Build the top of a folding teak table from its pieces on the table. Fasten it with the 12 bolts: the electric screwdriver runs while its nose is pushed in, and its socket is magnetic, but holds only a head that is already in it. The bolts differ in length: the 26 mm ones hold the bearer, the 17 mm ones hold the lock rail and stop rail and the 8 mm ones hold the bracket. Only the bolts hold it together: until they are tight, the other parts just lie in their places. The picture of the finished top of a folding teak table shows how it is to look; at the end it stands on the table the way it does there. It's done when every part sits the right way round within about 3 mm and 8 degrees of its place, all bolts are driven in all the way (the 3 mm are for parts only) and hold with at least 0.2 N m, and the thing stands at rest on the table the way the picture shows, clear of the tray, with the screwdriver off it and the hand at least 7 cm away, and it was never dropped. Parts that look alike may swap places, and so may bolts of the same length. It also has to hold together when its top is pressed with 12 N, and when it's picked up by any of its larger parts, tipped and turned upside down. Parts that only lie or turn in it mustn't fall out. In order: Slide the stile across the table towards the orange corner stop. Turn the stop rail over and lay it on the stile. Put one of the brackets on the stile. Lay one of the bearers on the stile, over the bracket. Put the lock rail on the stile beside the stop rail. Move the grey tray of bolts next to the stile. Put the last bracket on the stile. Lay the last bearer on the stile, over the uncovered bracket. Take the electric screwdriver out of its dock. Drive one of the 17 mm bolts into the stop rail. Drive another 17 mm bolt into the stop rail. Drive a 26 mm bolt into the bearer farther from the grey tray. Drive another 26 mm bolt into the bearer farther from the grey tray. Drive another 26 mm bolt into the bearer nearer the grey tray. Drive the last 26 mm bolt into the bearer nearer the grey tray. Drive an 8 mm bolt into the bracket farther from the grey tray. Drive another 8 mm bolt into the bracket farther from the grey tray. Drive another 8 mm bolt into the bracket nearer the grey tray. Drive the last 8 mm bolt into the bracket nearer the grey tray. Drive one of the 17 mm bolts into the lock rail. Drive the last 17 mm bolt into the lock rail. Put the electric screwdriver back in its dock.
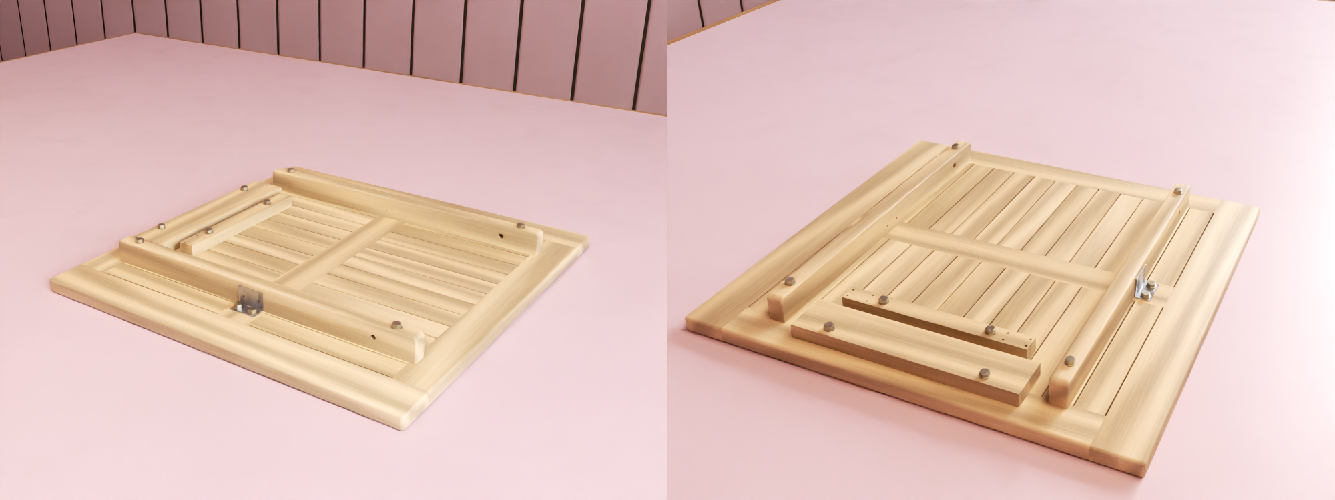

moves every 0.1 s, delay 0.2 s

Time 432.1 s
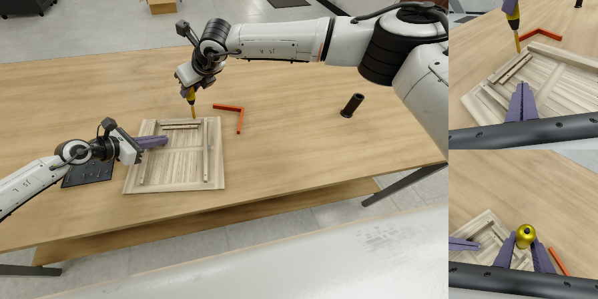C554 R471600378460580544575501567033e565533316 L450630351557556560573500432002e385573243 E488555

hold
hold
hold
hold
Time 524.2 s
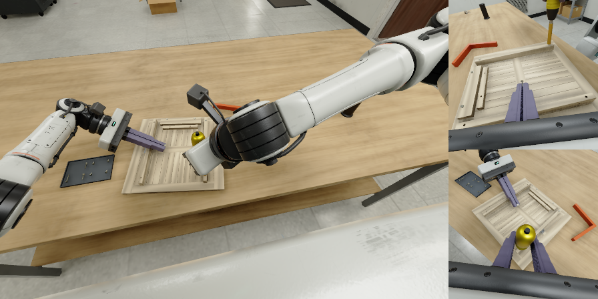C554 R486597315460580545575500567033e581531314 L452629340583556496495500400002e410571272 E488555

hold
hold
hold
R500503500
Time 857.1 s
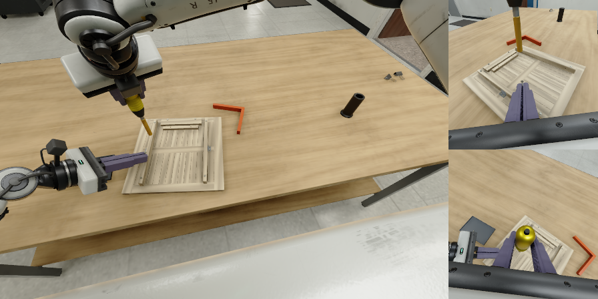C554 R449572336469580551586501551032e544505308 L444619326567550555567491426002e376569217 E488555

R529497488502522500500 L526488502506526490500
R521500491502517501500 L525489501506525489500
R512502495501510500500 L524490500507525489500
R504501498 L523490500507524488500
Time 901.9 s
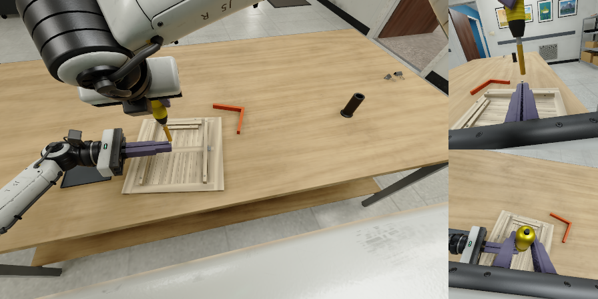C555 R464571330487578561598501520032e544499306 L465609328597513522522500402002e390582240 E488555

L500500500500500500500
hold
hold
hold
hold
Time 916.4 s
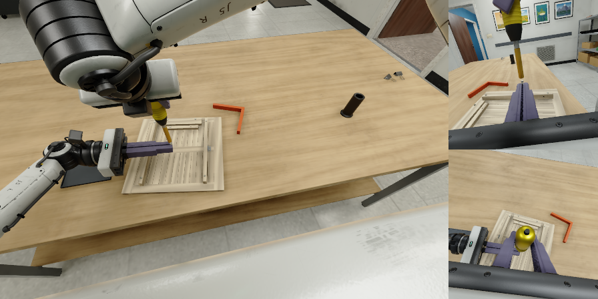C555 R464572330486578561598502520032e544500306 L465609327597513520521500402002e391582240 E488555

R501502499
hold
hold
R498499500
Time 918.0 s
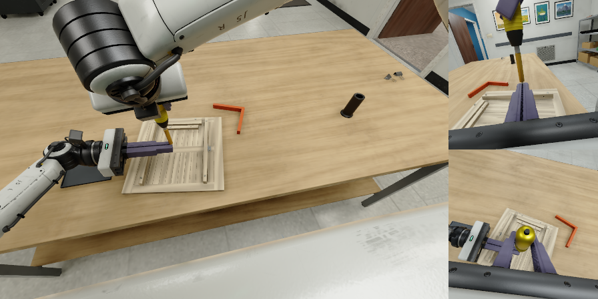C554 R463574330477578559594501534032e547500307 L466608328597513520521500402002e391582241 E488555

R497499499501472500500
R498499499501473500500
R498499498500473499500
R498499497501473499500
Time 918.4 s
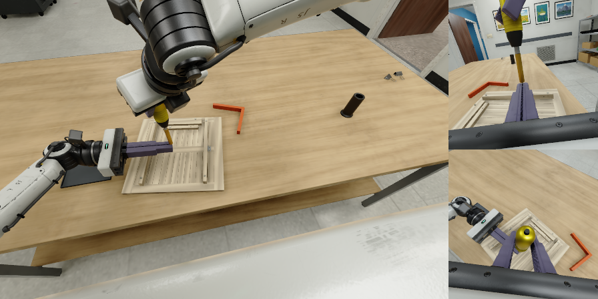C555 R462574329455578544572502570032e564504310 L465609328597513521521500402001e391582240 E488555

R498499497501473500500
R499499499501481500500e513508501
R500499501501502500500
R501499502501520500500
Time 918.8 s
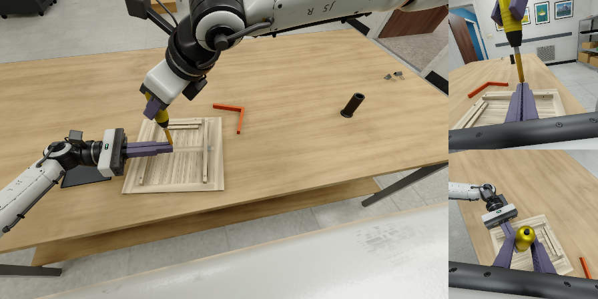C555 R462574328442578523539502592032e575510311 L465609327597513521521500402002e391582240 E488555

R502499502501527499500
R502499503501524500500
R501499502501513500500
Re496495498
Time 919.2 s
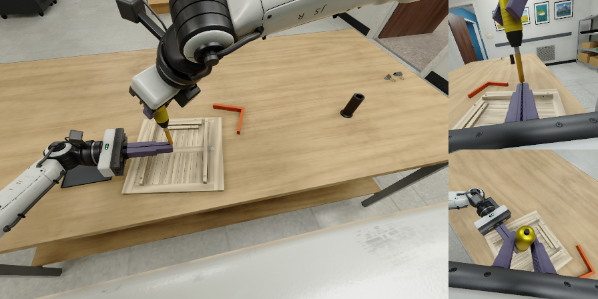C554 R462575329451578538562501578032e570506311 L465609328597513520521500402001e391582241 E488555

hold
hold
hold
hold
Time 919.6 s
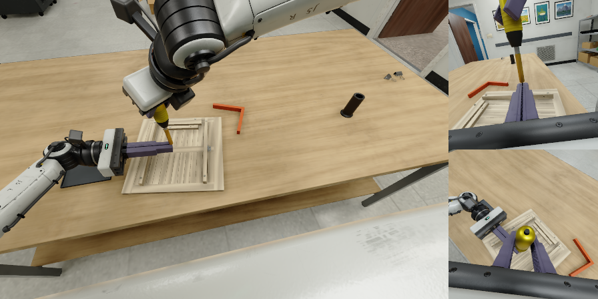C555 R462574329453578542568501574032e566503310 L465609328597513521521500402001e391582240 E488555

hold
hold
hold
hold
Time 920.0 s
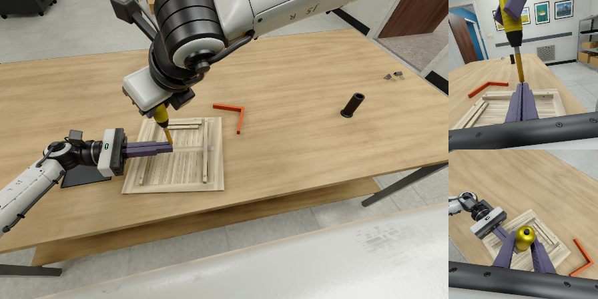C555 R462574329453578542568501574032e566503310 L465609328597513521521500402001e391582240 E488555

hold
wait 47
L500500499500500500515
L500500499500500500508
R500500500
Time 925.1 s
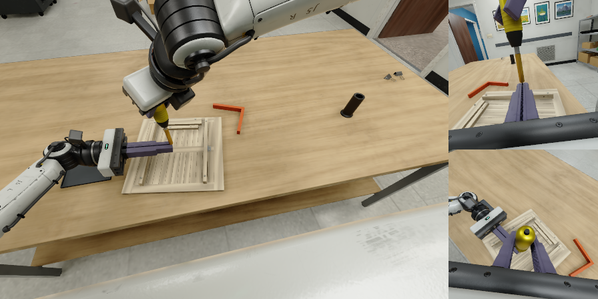C555 R462574329453578541567501574032e567503310 L465609328597513521521500402002e391582240 E488555

L500500500
hold
hold
hold
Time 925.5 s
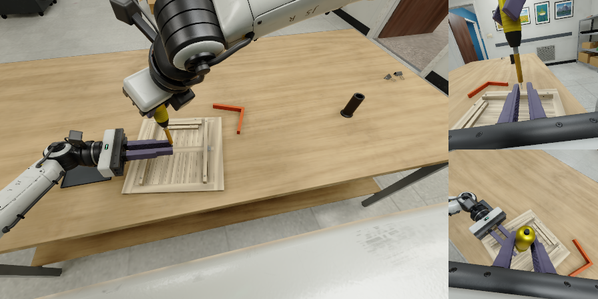C555 R462574329453578542568501574032e566503310 L465609327597513521521500402013e391582240 E488555

hold
R500499500
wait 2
L499500499
L497499499
R500499501 L487498497
R501500503 L476497495500500500497
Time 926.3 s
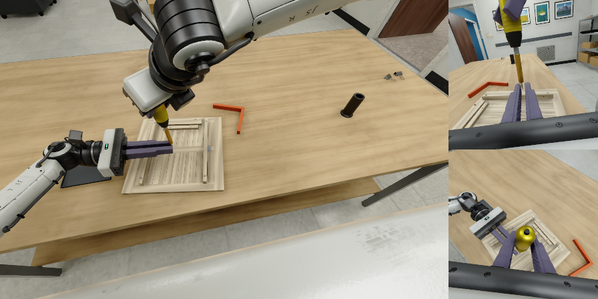C555 R462575329453578542568501574032e566503310 L465609327597513521521500402009e391582240 E488555

R502504512499501500500 L465498493
R503508523500502500500 L457498490500500500497
R505512536500503500500 L452499489500501500497
R507513545500503500500 L450499489
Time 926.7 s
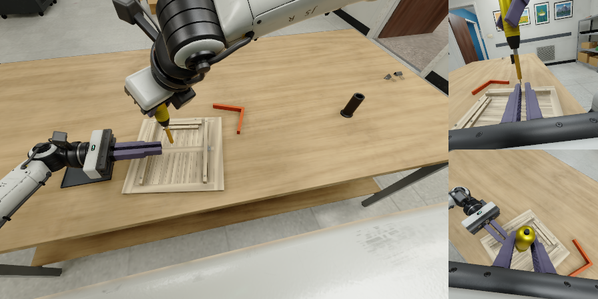C554 R463575332454578542568501573032e567504310 L456608325597513521521500402003e388580238 E488555

R508514548500503501500 L451498489
R509513547501504501500 L452497488
R509514544501504500500 L452497489
R507514540501503500500 L452497490499500500500
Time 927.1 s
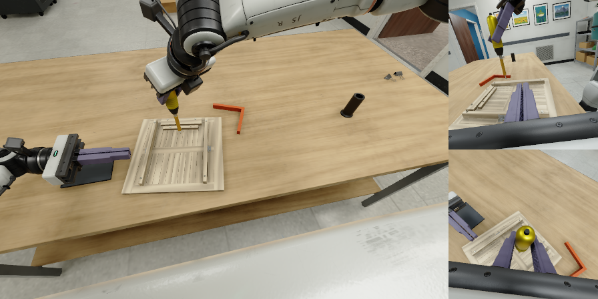C555 R465581350455578543571502570032e568511312 L434607320597513520520500402003e384576236 E488555

R504516527500502500500e494510503 L460497491
R501515514 L470499493
R500513505 L484500496
R501511502 L495501499
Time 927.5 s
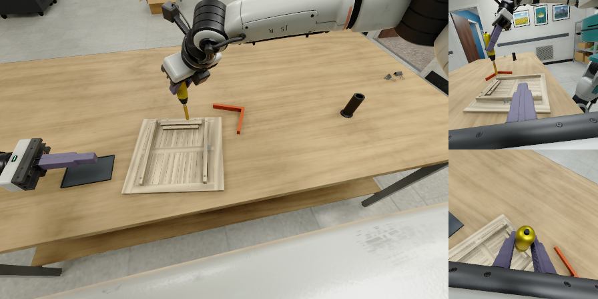C555 R468588366457578546574502567032e567517314 L414606316597513521521500402000e382572239 E488555

R501506500
hold
hold
hold
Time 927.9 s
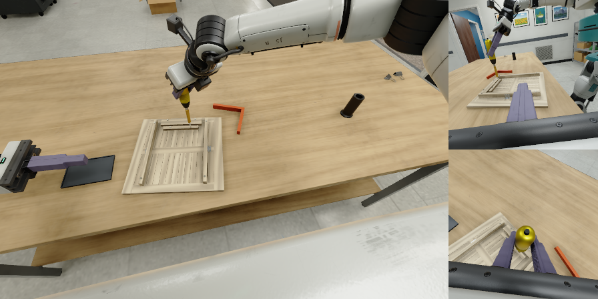C555 R468594368457578546574501567032e566520315 L410606315597513520521500402000e383571242 E488555

hold
hold
hold
hold
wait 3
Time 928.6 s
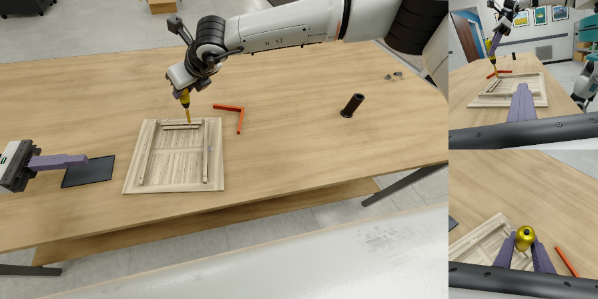C555 R468594368457578546574501567032e566520315 L410606315597513520520500402000e383571242 E488555

hold
hold
hold
hold
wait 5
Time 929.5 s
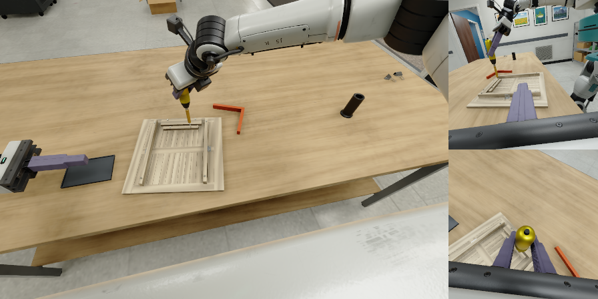C555 R468594368457578546574501567032e566520315 L410606315597513520520500402000e383571242 E488555

hold
hold
hold
hold
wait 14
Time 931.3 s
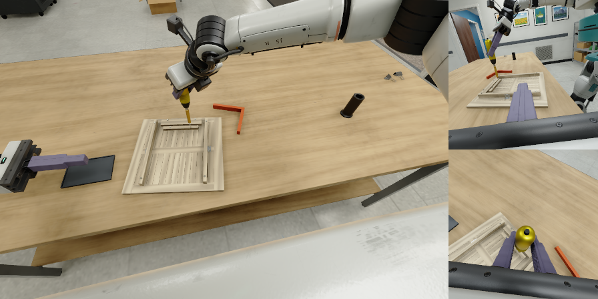C555 R468594368457578546574501567032e566520315 L410606315597513520520500402000e383571242 E488555

hold
hold
hold
hold
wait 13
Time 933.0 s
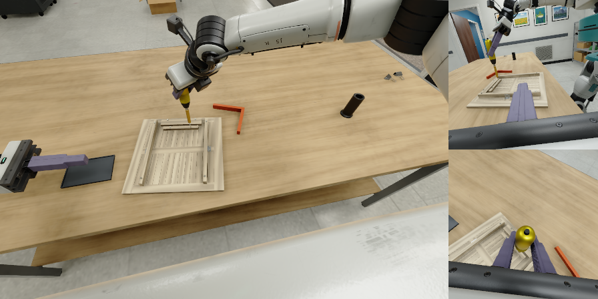C555 R468594368457578546574501567032e566520315 L410606315597513520520500402000e383571242 E488555

hold
hold
hold
hold
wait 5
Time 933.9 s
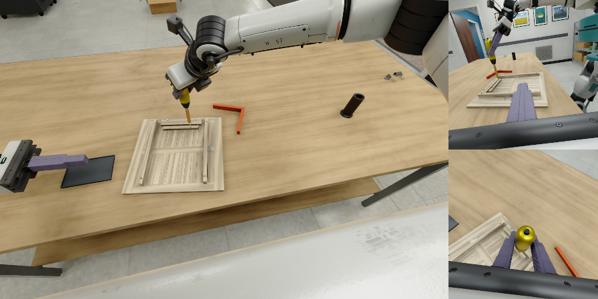C555 R468594368457578546574501567032e566520315 L410606315597513520520500402000e383571242 E488555

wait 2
R500500500
R500501500
R500502499
R501503499
R501503500
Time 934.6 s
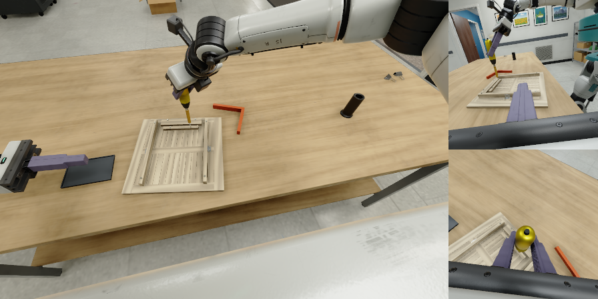C555 R468594368457578546574501567032e566520315 L410606315597513520520500402000e383571242 E488555

R501503501
R500502500
hold
hold
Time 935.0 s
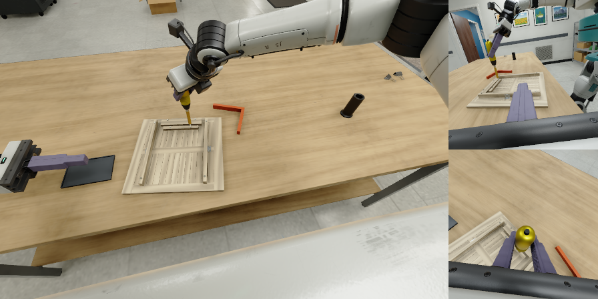C555 R468596368457578546574501567032e566521315 L410606315597513520520500402000e383571242 E488555

R502499500
R502500501
hold
R499499501
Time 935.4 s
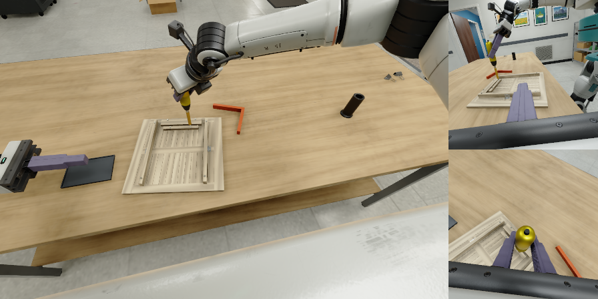C555 R469596368457578546574501567032e566521315 L410606315597513520520500402000e383571242 E488555

R498499500
R498500499
R500501499501500500500
hold
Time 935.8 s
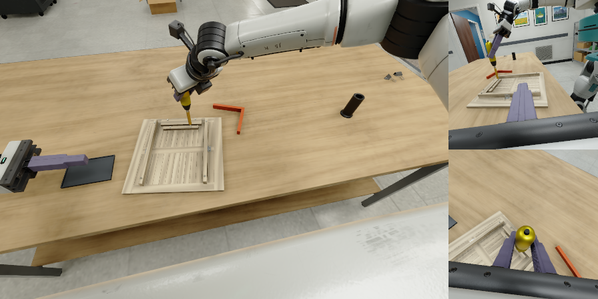C555 R468596368457578546574502567032e566521315 L410606315597513520520500402000e383571242 E488555

R501500500
hold
hold
hold
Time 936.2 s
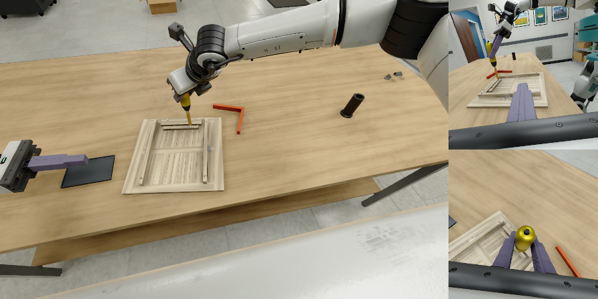C555 R468597368457578546574501567032e565522315 L410606315597513520520500402000e383571242 E488555

hold
hold
hold
hold
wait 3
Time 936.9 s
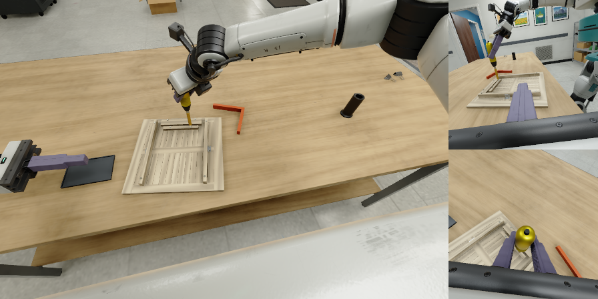C555 R468597368457578546574501567032e566522315 L410606315597513520520500402000e383571242 E488555

hold
hold
hold
hold
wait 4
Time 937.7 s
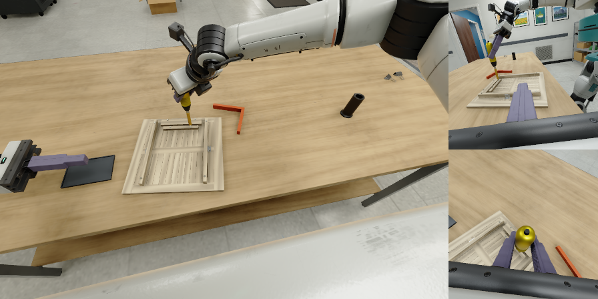C555 R468597368457578546574501567032e566522315 L410606315597513520520500402000e383571242 E488555

hold
hold
hold
hold
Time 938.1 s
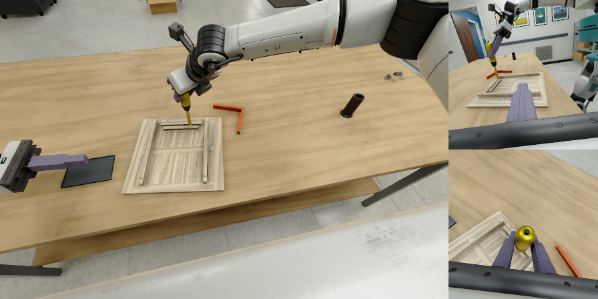C555 R468597368457578546574501567032e566522315 L410606315597513520520500402000e383571242 E488555

hold
hold
hold
L502501500500500501500
